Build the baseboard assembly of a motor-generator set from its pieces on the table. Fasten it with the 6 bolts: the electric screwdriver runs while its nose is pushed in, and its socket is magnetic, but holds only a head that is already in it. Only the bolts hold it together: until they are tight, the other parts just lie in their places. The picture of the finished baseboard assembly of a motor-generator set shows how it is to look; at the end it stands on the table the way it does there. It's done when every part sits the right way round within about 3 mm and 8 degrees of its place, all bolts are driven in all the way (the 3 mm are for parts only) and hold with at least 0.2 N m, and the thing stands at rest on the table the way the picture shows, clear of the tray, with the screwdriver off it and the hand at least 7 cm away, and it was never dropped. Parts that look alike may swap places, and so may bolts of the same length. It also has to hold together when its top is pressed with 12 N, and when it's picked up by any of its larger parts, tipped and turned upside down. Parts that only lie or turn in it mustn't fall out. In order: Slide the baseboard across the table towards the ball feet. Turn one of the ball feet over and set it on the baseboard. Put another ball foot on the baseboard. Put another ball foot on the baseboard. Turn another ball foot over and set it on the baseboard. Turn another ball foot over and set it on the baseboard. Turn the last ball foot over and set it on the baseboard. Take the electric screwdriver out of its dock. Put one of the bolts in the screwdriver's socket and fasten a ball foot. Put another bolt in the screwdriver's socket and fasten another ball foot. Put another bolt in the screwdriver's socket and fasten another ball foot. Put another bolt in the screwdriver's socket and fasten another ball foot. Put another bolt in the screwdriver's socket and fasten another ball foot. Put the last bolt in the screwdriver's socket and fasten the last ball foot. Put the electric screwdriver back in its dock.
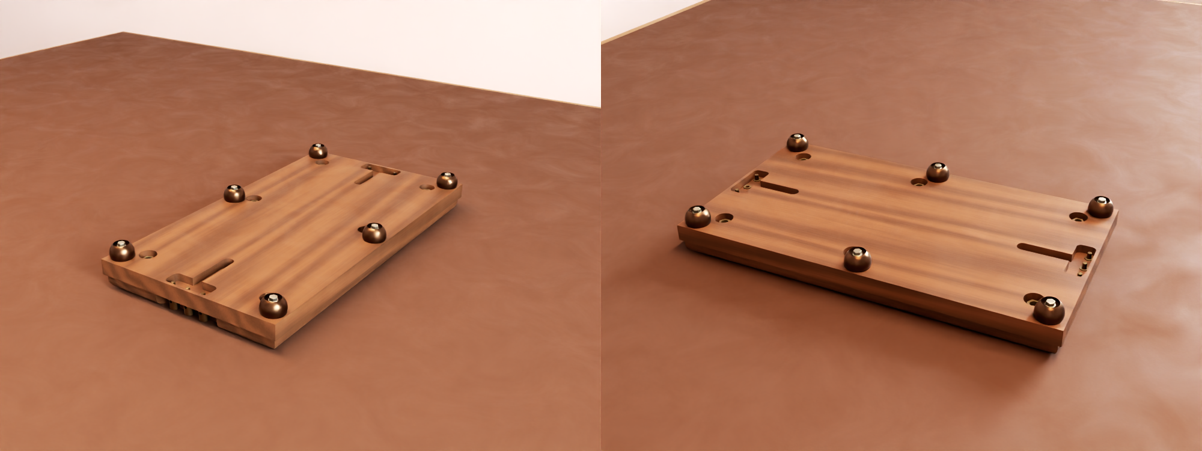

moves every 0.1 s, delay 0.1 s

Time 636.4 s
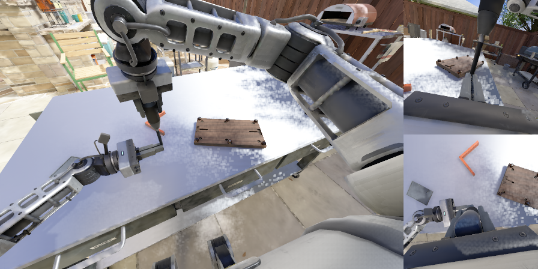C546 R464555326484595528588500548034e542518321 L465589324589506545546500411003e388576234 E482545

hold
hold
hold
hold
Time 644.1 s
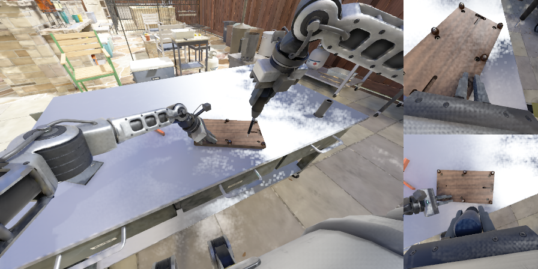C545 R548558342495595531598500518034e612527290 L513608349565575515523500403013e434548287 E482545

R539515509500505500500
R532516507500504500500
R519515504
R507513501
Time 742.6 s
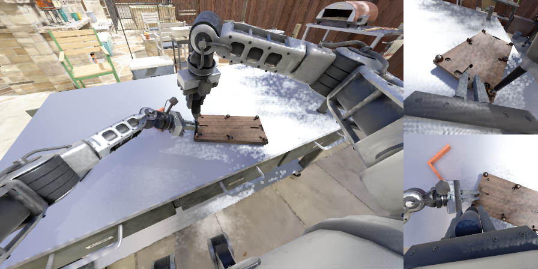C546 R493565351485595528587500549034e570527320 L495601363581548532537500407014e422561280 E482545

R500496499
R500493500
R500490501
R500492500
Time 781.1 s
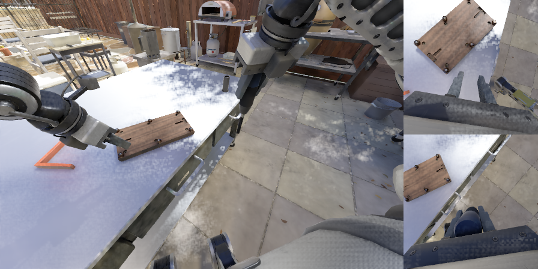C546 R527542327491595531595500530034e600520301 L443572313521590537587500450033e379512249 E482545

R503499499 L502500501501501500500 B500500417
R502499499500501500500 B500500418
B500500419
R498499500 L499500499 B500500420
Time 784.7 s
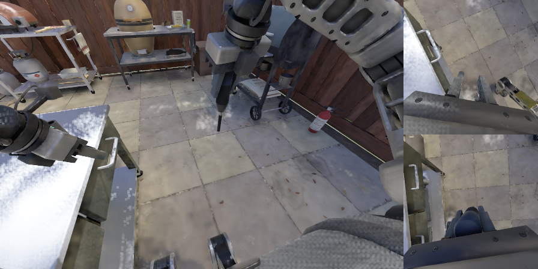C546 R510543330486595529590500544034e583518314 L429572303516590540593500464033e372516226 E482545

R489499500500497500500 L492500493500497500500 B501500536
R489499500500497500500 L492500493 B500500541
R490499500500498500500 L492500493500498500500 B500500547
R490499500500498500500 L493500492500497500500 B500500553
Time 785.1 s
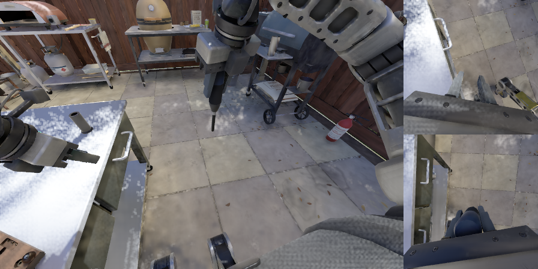C546 R506543330485595528588500547034e581518314 L426572301514590540594500467033e371518224 E482545

R490499500500497500500 L493500493500497500500 B500500558
R491499500500497500500 L493500494500498500500 B500500562
R492499500 L495500494500498500500 B500500566
R493499499501498500500 L495500494500498500500 B500500570
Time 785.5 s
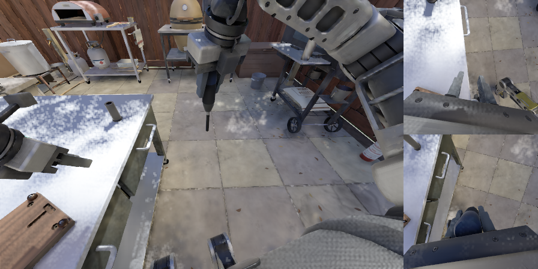C546 R501543330484595527586500551034e574517318 L423572297513590541596500471033e371520215 E482545

R493499499 L495500494500498501500 B500500574
R493499499500498500500 L495500495500498501500 B500500577
R494499500 L496500496 B500500579
R496499500500499500500 L497500497500499500500 B500500580
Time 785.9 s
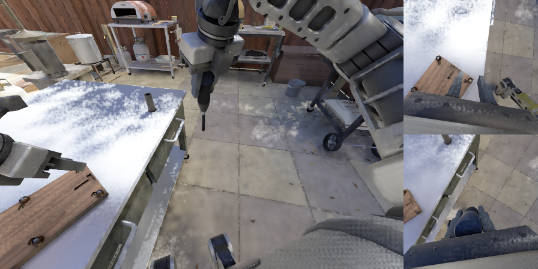C546 R499543330483595527585499553034e575517317 L421572295511590541596500474033e370521216 E482545

R497499499500499500500 L498500497 B500500581
R498499499 L499500497500499500500 B500500583
R498499499 L499500498 B500500583
B500500583
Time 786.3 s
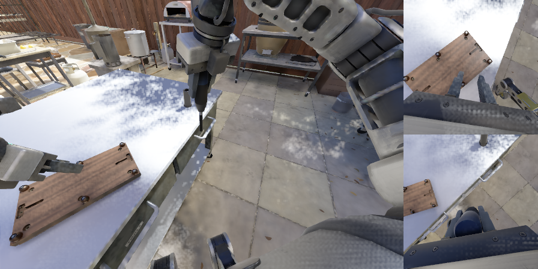C546 R497543330483595527584500554034e573517317 L420572294510590542597500475033e370522214 E482545

B500500582
B500500580
R502499500 L501500501 B500500578
R503499500 L502500502500501500500 B500500576
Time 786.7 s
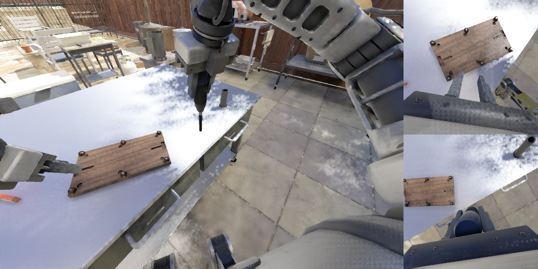C546 R497543330483595527584500554034e570517320 L420572294510590542597500475033e370522210 E482545

R504499500500501500500 L502500503 B500500573
R505499500 L503500503500501500500 B500500570
R506499500500501500500 L504500504500501500500 B500500566
R506499500500502500500 L504499504500502500500 B500500562
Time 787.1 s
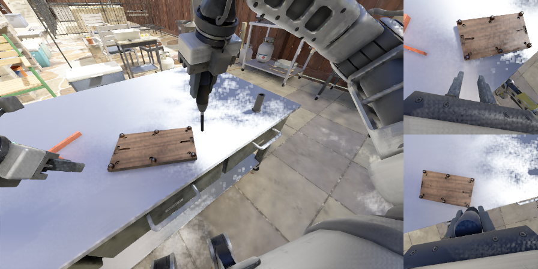C546 R498543330484595527585499553034e575517317 L421572295511590542597500474033e370521215 E482545

R507499500 L505499505500502500500 B500500557
R508498500500502500500 L506500505500502500500 B500500552
R509499500500503500500 L506500506500502500500 B500500546
R509499499 L506500506500502500500 B500500541
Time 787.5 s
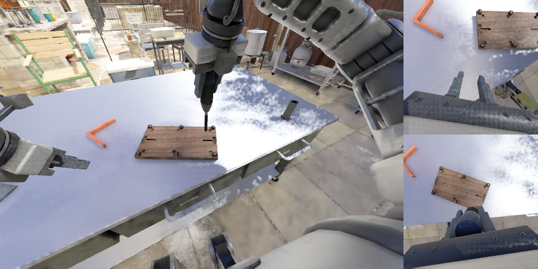C546 R502543330484595527586500551034e576518317 L423572297512590541596500471033e371520217 E482545

R509499499500502500500 L507500506500502500500e502492510 B500500535
R510499500500503500500 L507500507500503500500 B500500529
R511499500500503500500 L507499508500503500500 B500500522
R511499499500503500500 L508500507500503500500 B500500515
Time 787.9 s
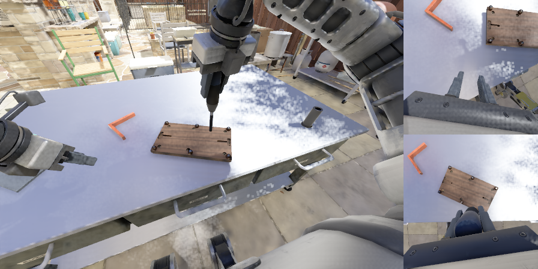C546 R506543330486595528588499547034e581518315 L426572301514590541594500467033e371517224 E482545

R511499499500503500500 L509500507500503500500 B500500509
R511499499500503500500 L509500507500503500500
R510499499 L507500506500502500500
R507499499500502500500 L505500505500502500500
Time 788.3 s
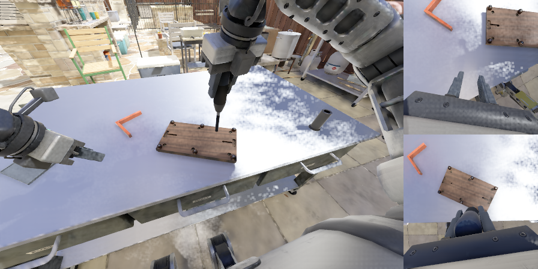C546 R510543330487595529590499544034e584519313 L430572303516590540593500463033e372516228 E482545

R504499499 L503500503
R502499500
hold
hold
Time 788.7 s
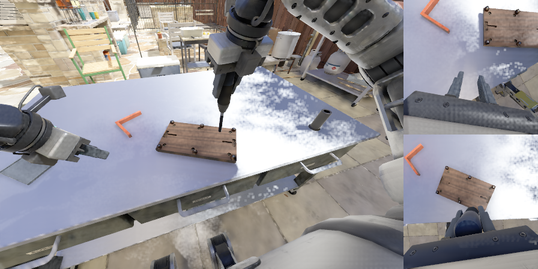C546 R513543330487595529591499542034e586519312 L431572305516590540592500462033e373515231 E482545

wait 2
R500499499
R500499500
hold
R500499500
E497500
E478500
E450500
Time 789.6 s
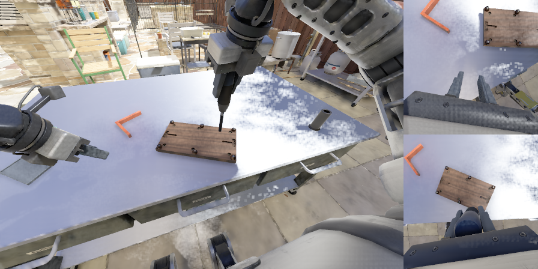C546 R512543330487595529590499543034e585519313 L430572304516590540593500463033e373515229 E482545

E426500
E421500
E439500
hold
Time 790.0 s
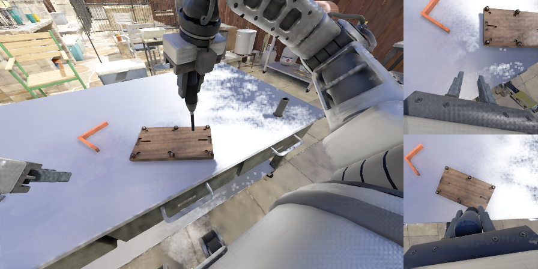C546 R482543329479595524574499567034e557519335 L412572281504590543600500491033e378515193 E465545

hold
hold
hold
hold
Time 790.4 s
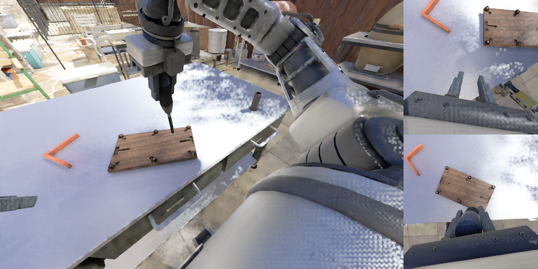C546 R474543328477595522569499573034e549519339 L408572274500590543600500499033e381515184 E461545

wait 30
R504498503500501500500
R508498507499503500500e510496498
R517497514499507500500e520494496
R525496522499511499500
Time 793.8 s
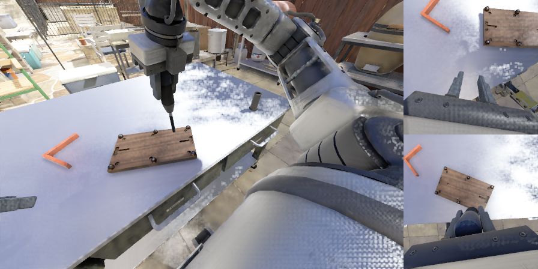C546 R477543330478595522571500570034e553518338 L408572274500590543600500499033e381515184 E461545

R532495528498513499500
R537494532498514499500
R538493533498515499500
R538492532498515499500
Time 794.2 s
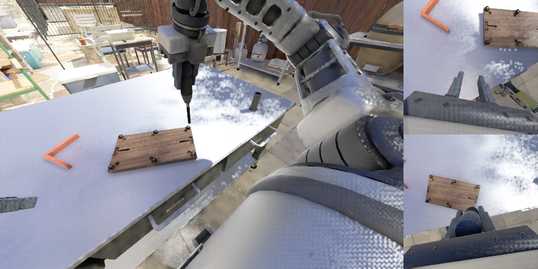C546 R491541343484596523584501555034e566520335 L408573274500590543600500499033e381516184 E461545

R537492532499515499500
R538493532500515499500
R538495532500516499500
R538497531500516499500
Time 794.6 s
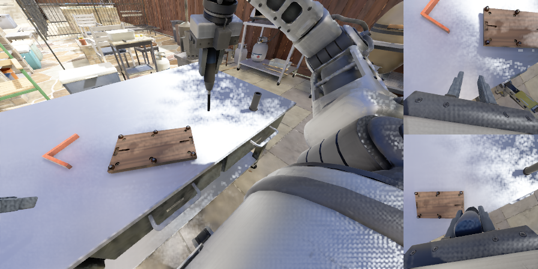C546 R508538357491597524594501534034e575522331 L408573274500590543600500499033e381516184 E461545

R538499530500515499500
R538499530501515499500
R538498530501516499500
R537498530501515499500
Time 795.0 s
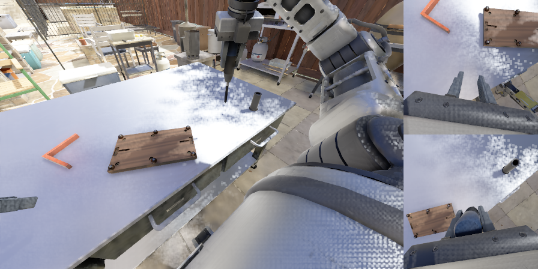C546 R525538371498597526599500510034e581524328 L408573274500590543600500499033e381516184 E461545

R535499532501515500500
R535501534501515500500e502497498
R535503535501515499500
R536502534501515499500
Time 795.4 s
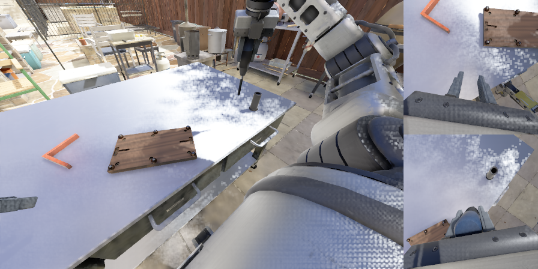C546 R540538383503597526599499490034e582523327 L408573274500590543600500499033e381516184 E461545

R536503532502515499500
R536503531503516499500
R536503531503515499500
R535504532503515499500
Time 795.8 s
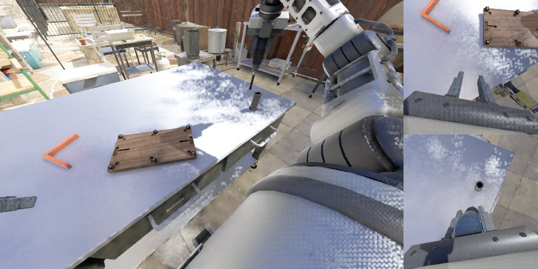C546 R558540399511596526593499464034e579522329 L408572274500590543600500499033e381515184 E461545

R533507530503513499500
R527510525503511499500
R517511516502507499500
R506511508501503500500
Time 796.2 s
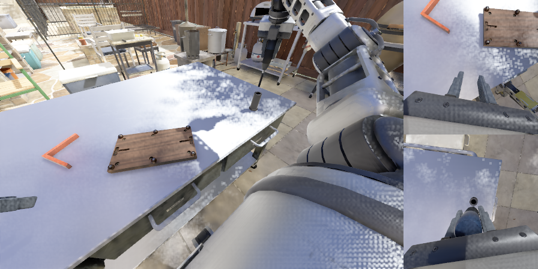C546 R572544410517595526585499447034e574521331 L408572274500590543600500499033e381515184 E461545

R500507503
R499502500501500500500
hold
hold
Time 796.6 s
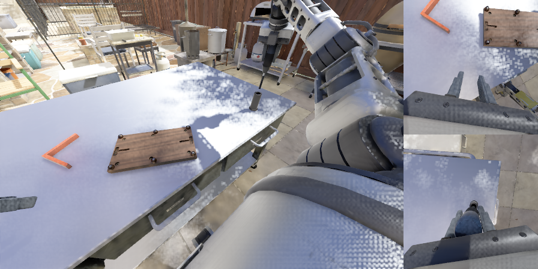C546 R573547412517595526584500445034e575522331 L408572274500590543600500499033e381515184 E461545

hold
hold
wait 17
R501501500
R502505501
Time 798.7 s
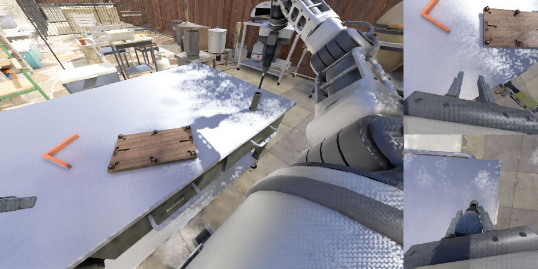C546 R573547412517595527584500446034e575522331 L408572274500590543600500499033e381515184 E461545

R502512501
R501519499
R501524499
R500525500
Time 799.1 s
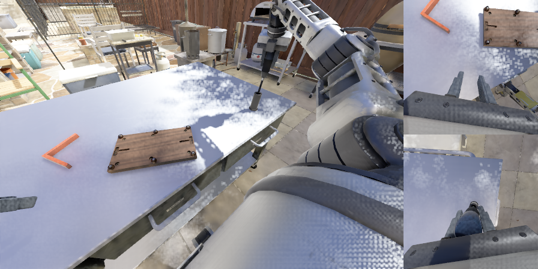C546 R574556412517595527584500446034e578525330 L408572274500590543600500499033e381515184 E461545

R500525500
R498525500
R499521500
R499515500
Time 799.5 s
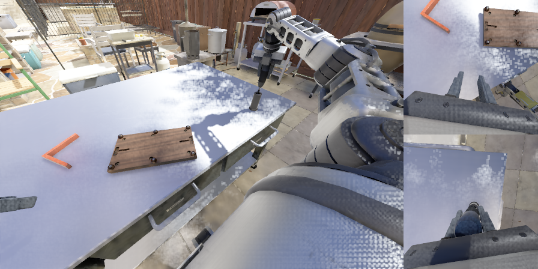C546 R574567412517595527584500446034e580529328 L408572274500590543600500499033e381515184 E461545

R500508499
R500503499
hold
hold
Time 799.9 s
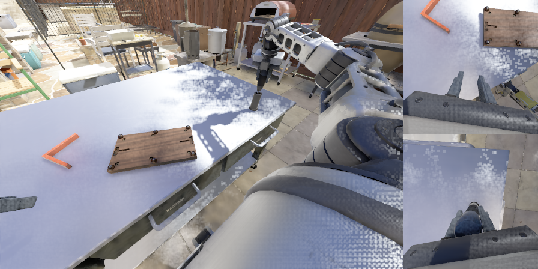C546 R574570412517595527584500446034e581529328 L408572274500590543600500499033e381515184 E461545

R500498500
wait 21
R500500500
R501501500
R501502500
R500502500
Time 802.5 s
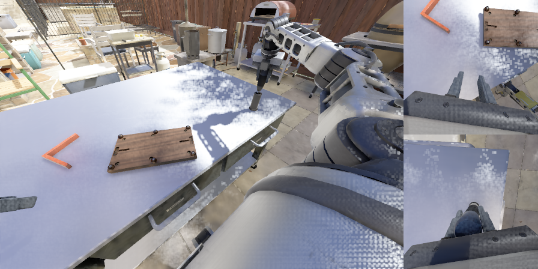C546 R574570412517595527584500446034e580530328 L408572274500590543600500499033e381515184 E461545

R500503500
R499504499
R500504499
R501504499
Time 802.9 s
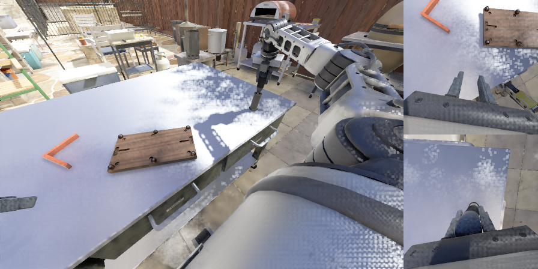C546 R574572412517595527584500446034e581530328 L408572274500590543600500499033e381515184 E461545

R501504499
R499504499
R499503500
R499503500
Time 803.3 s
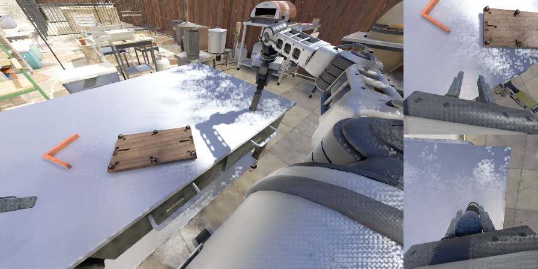C546 R574574412517595527584500446034e581531328 L408572274500590543600500499033e381515184 E461545

R499503500
R500503500
R500499500
hold
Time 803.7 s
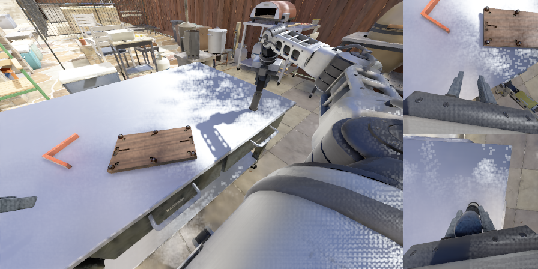C546 R574576412517595526584500446034e581531328 L408572274500590543600500499033e381515184 E461545

hold
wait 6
R500499500500500500526
R500500501
hold
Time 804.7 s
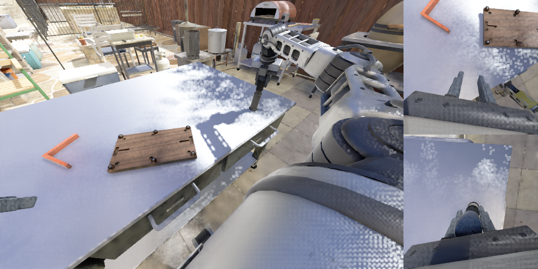C546 R574575412517595526584500446057e581531328 L408572274500590543600500499033e381515184 E461545

hold
R501500499
R500497498
R499492497
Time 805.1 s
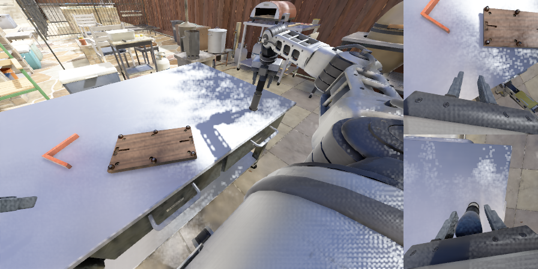C546 R574575412517595526584500446060e581531328 L408572274500590543600500499033e381515184 E461545

R497483496
R496475493
R495470493
R494468494
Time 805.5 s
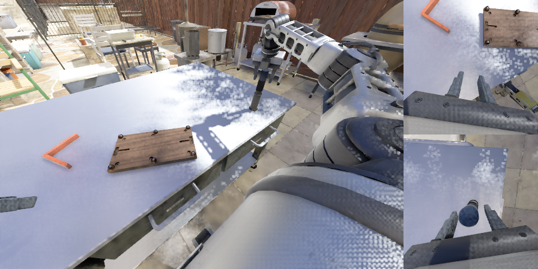C546 R572567410517595526584500446060e582529327 L408572274500590543600500499033e381515184 E461545

R494470493
R495473492
R497480493
R498488495
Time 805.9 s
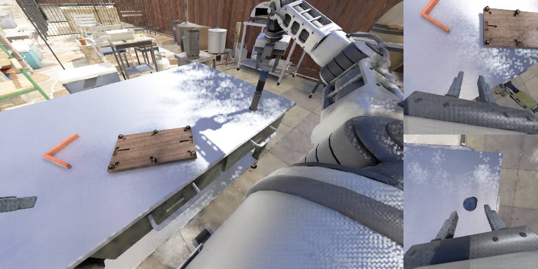C545 R570554406517595526584500446060e582527327 L408572274500590543600500499033e381515184 E461545

R499495498
hold
R500500500
hold
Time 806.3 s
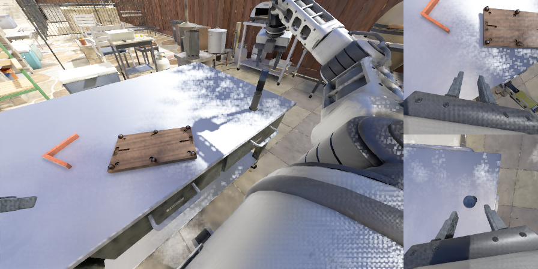C546 R570552406517595526584500446060e582526327 L408572274500590543600500499033e381515184 E461545

hold
hold
hold
hold
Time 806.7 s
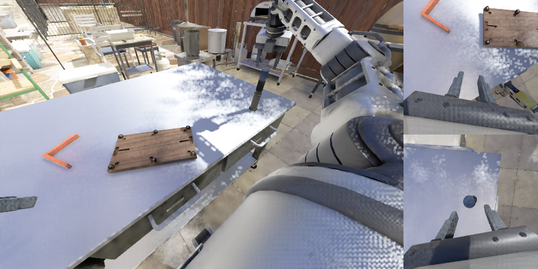C546 R570552405517595526584500446060e582526327 L408572274500590543600500499033e381515184 E461545

hold
hold
hold
hold
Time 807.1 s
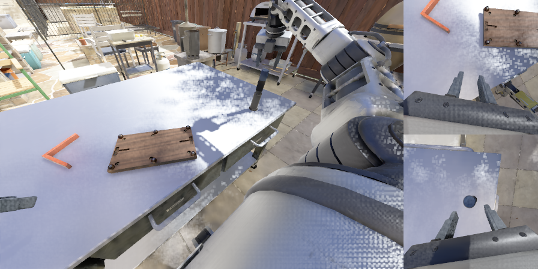C546 R570552405517595526584500446060e582526327 L408572274500590543600500499033e381515184 E461545

done
